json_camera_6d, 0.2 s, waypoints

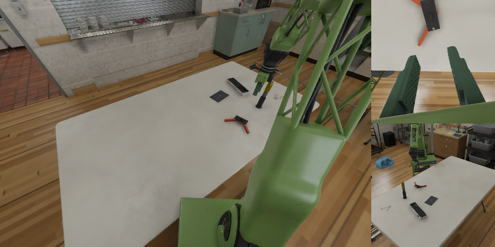R 413 -178 819, -1 67 75, 64 -57 51, 40. Base. Head 2 48. Camera 747, 0 -67 -74
{"arm": {"position": [0.413, -0.178, 0.819], "rotation": [-0.768, -0.481, 0.423, 0.641, -0.571, 0.513], "gripper": 0.040}, "base": [0.000, 0.000, 0.000], "head": [0.034, 0.836]}

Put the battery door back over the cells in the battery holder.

{"arm": {"position": [0.413, -0.167, 0.831], "rotation": [-0.768, -0.481, 0.423, 0.641, -0.571, 0.513], "gripper": 0.040}, "base": [0.000, 0.000, 0.000], "head": [0.034, 0.836]}
